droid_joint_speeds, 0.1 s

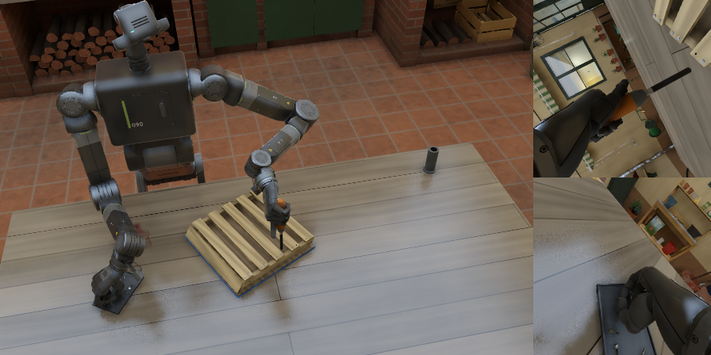R joints 21 -4 -18 83 -37 -97 80, 483 -198 -3, 2 -4 -100, 37 -93 5, 0, tips 18 41 104, 19 54 106, 6 45 63, -10 44 56, -22 42 51. L joints 12 62 -26 126 -6 -61 -10, 485 397 227, 58 76 -31, -78 62 8, 0, tips 66 -96 78, 22 -30 72, 6 -28 61, -11 -27 54, -28 -40 69. Torso joints 324. Base. Camera 1534 163 1415, -72 11 -68, 18 98 -4

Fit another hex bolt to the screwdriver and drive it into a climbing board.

[0.00, 0.00, 0.01, 0.03, 0.01, -0.02, -0.03, 0.99, 0.000, -0.010, 0.004, -0.005, 0.016, 0.008, 0.000, -0.005, 0.016, 0.001, -0.012, 0.008, 0.000, 0.000, 0.000, 0.00, 0.00, 0.00, 0.00, 0.00, 0.00, 0.00, 1.00, 0.000, 0.000, 0.000, 0.000, 0.000, 0.000, 0.000, 0.000, 0.000, 0.000, 0.000, 0.000, 0.000, 0.000, 0.000, 0.000, 0.000, 0.000, 0.00]
